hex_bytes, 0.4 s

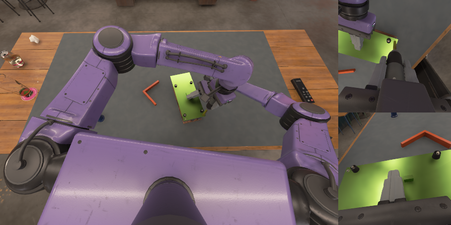R 116 636 345, -85 48 -21, -24 0 97, 0. L 192 495 240, -1 100 0, 38 0 -93, 33. Base. Camera 724, 0 93 36, 100 0 0

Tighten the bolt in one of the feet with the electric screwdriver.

800800800800800800FFC8077866EC800800800C01800800800
